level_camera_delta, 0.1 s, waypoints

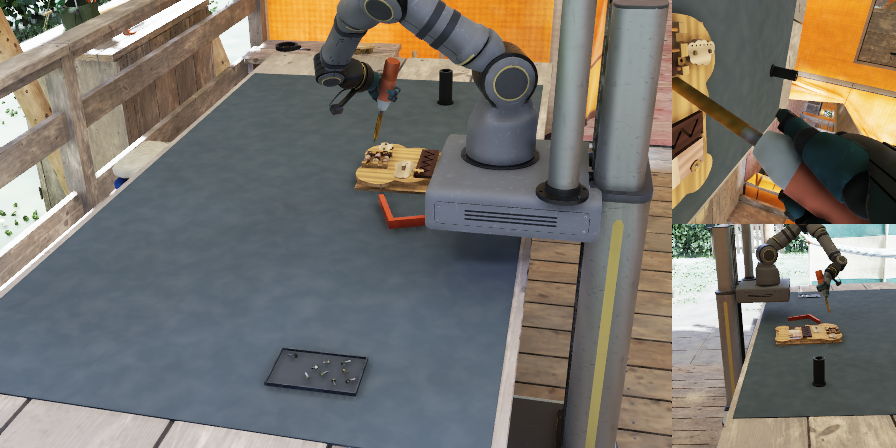R 128 633 1820, 81 58 -9, 17 -7 98, 0, tips 57 79 66, 17 26 69, 4 20 57. Base. Camera 831, -2 46 89, 100 4 0

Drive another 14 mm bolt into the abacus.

R503520583478521483500t497500502i500499492m501504493 B500500500
